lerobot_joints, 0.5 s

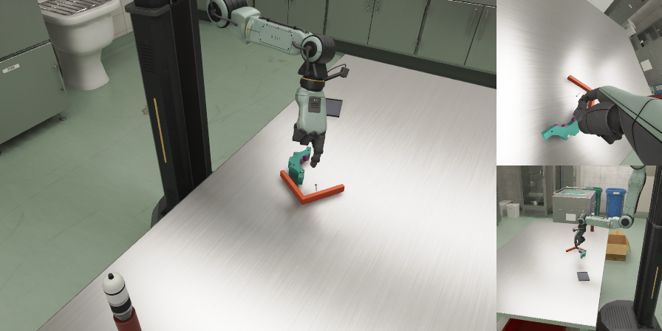R joints 21 -1 92 -19 -84 34, 426 -179 845, -35 18 -92, 47 -81 -34, 0, tips 41 93 113, 37 132 145, 7 49 77, -13 46 71. Torso joints 823. Base. Camera 694 -1130 1542, -33 71 -63, 91 41 -1
{"j1.pos": 20.5, "j2.pos": -0.6, "j3.pos": 92.1, "j4.pos": -18.9, "j5.pos": -83.9, "j6.pos": 34.3, "grip.pos": 0, "thumb_x.pos": 41.2, "thumb_y.pos": 93.0, "thumb_z.pos": 113.0, "index_x.pos": 37.2, "index_y.pos": 132.0, "index_z.pos": 145.2, "middle_x.pos": 7.1, "middle_y.pos": 48.5, "middle_z.pos": 77.3, "ring_x.pos": -13.2, "ring_y.pos": 45.6, "ring_z.pos": 71.1, "t1.pos": 823.4, "forward.pos": 0.0, "left.pos": 0.0, "turn_left.pos": 0.0}

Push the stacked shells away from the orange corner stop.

{"j1.pos": 12.9, "j2.pos": 5.3, "j3.pos": 81.4, "j4.pos": -30.3, "j5.pos": -88.7, "j6.pos": 59.5, "grip.pos": 0, "thumb_x.pos": 41.2, "thumb_y.pos": 93.0, "thumb_z.pos": 112.9, "index_x.pos": 37.3, "index_y.pos": 131.8, "index_z.pos": 145.2, "middle_x.pos": 7.4, "middle_y.pos": 48.6, "middle_z.pos": 77.3, "ring_x.pos": -13.3, "ring_y.pos": 45.7, "ring_z.pos": 71.0, "t1.pos": 823.4, "forward.pos": 0.0, "left.pos": 0.0, "turn_left.pos": 0.0}
